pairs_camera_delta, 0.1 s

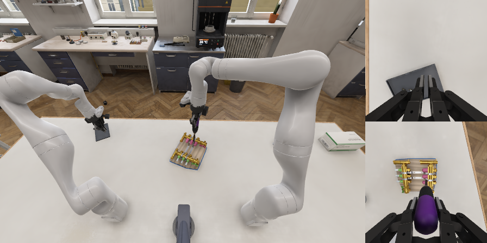R 73 2 777, -1 68 73, 44 -66 61, 35. L -556 47 982, 13 67 73, 13 72 -68, 7. Camera 826, 0 -68 -73

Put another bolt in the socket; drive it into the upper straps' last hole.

R: position x=+0 y=-1 z=-1 grip=-35 | L: position x=-26 y=-1 z=+18 rotation rx=-0.2 ry=-4.7 rz=+3.6 grip=+1
